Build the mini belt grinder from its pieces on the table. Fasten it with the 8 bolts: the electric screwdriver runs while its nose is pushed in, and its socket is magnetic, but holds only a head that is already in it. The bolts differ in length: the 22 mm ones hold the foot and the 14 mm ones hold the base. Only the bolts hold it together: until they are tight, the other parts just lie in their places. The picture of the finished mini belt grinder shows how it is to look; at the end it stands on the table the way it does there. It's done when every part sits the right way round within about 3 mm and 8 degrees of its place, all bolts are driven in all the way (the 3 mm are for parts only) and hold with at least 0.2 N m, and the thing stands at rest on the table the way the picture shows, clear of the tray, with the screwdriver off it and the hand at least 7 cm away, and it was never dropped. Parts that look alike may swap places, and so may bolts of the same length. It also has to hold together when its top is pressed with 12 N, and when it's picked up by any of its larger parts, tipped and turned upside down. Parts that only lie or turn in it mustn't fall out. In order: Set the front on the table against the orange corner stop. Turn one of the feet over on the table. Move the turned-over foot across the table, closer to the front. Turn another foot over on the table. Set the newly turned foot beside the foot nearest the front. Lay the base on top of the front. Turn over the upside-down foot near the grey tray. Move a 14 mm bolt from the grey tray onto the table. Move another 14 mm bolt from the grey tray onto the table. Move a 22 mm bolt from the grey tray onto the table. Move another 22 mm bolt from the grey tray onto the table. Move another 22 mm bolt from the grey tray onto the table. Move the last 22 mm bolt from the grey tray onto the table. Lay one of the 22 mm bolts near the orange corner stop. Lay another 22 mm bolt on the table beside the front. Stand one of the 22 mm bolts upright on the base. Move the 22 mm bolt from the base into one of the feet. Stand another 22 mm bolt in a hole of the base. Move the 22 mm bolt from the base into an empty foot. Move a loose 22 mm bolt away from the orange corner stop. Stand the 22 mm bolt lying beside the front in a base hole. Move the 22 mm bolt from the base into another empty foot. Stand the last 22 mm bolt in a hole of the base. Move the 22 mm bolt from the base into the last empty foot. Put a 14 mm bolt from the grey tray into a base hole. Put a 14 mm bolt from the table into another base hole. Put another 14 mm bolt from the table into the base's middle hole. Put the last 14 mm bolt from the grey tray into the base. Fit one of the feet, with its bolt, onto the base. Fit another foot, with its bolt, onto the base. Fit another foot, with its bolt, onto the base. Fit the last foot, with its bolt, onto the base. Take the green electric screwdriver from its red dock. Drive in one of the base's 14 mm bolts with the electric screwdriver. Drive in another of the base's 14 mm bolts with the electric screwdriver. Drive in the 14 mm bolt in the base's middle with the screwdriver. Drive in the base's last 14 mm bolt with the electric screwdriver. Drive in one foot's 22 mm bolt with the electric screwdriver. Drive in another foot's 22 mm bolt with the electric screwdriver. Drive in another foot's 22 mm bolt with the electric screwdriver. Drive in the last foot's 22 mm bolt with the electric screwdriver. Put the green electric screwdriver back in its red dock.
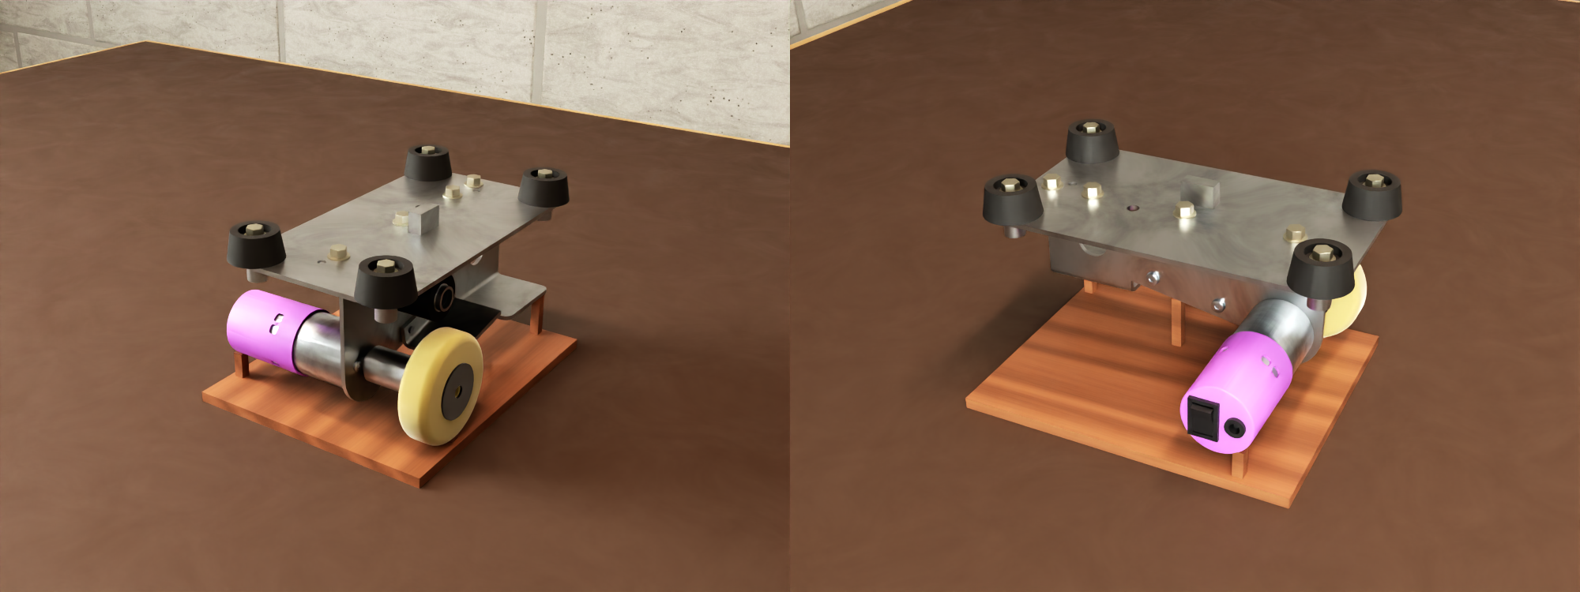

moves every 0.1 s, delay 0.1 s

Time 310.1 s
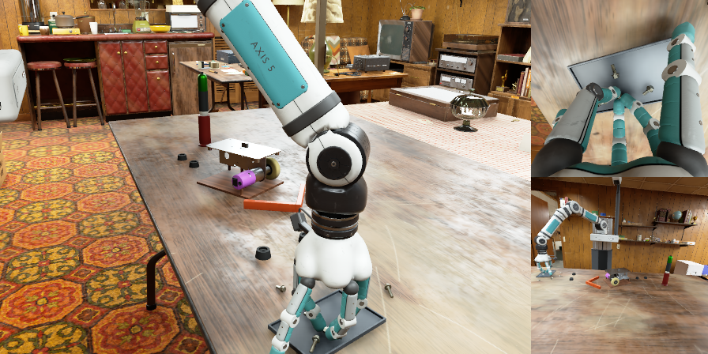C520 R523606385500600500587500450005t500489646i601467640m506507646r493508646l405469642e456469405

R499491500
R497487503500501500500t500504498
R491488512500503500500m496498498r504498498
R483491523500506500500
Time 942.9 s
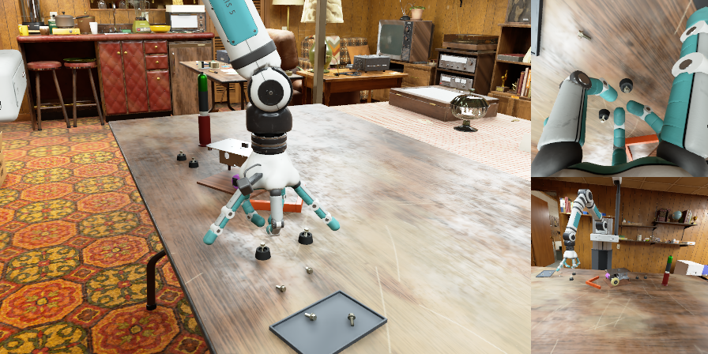C520 R503594435500600500481500598021t500482631i609464632m511515632r489515632l390464632e448445432

R534498460500530501500t500501500i494502504r501499500l504501503
R534500460500530500500i494502504l504501503
R533500460500529499500i495502504l504501503
R533499459500529499500t500501500l504501503
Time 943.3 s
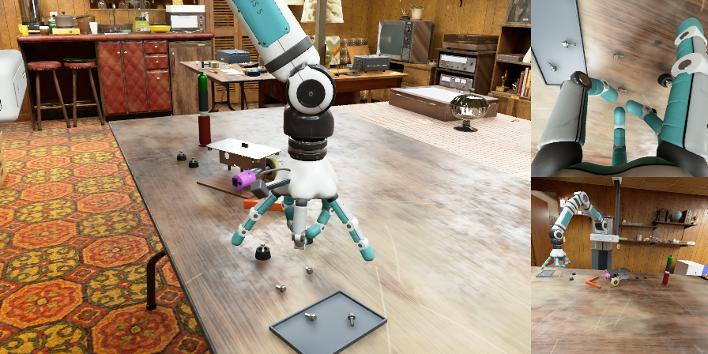C520 R518592419499600500526500597019t500483631i602467637m510514632r490514631l395466636e452452423

R533498458500529499500t500499501i510497492m500501501r499501501l491497492
R534498459499530500500i511496491l490497492
R532501463499529500500t500499501i511496491
R526507469500526499500
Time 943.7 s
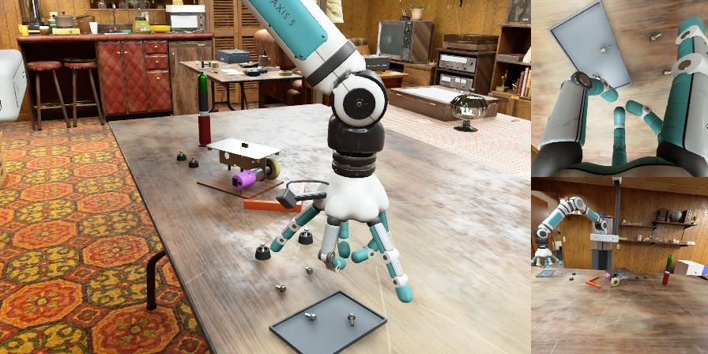C520 R531592403499600501560500580019t500483631i605466636m510514632r490514632l394465635e456463414

R518512477500521499500
R510514486499516499500
R505512493499510499500
R501505498500505499500
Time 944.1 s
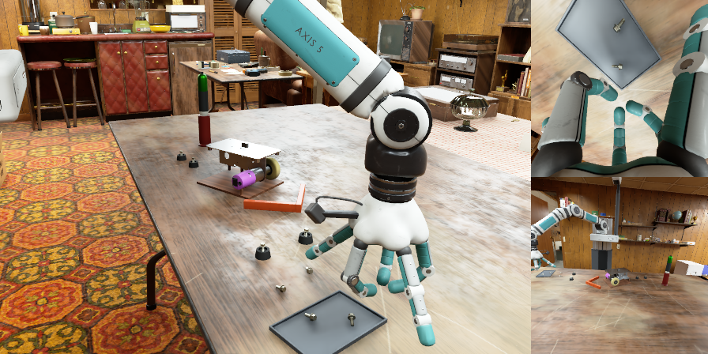C520 R542597391499600501586500551020t500482632i613463629m510515632r489515632l387463629e459477409

R499500500
hold
hold
hold
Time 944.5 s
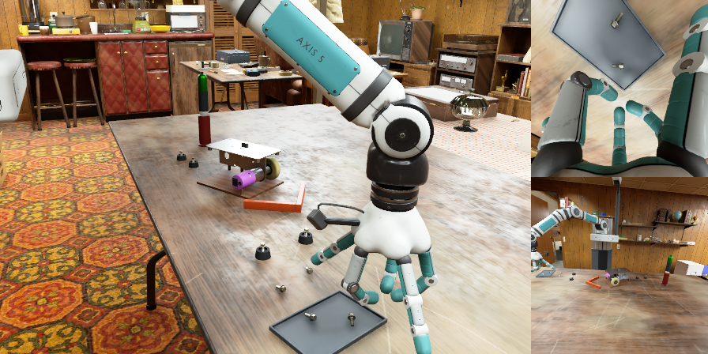C520 R542599390500600501588500547020t500482632i613463629m510515632r489515632l387463629e460479409

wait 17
R497500501
R493503503
R488506505
R483509506500501500500
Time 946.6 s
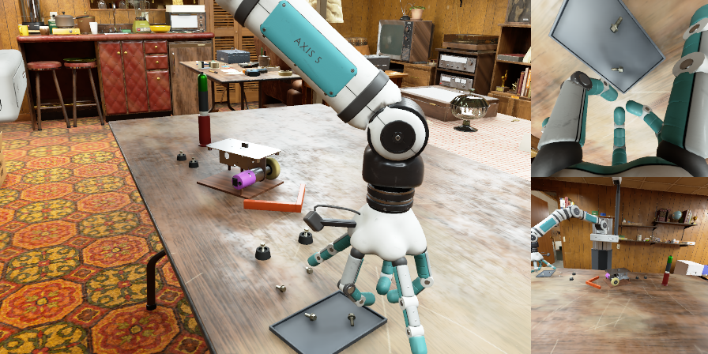C520 R540600391500600501588500547020t500482632i613463629m510515632r489515632l387463629e460478409

R479510506500502500500
R478512506
R482512505499501500500
R490512503
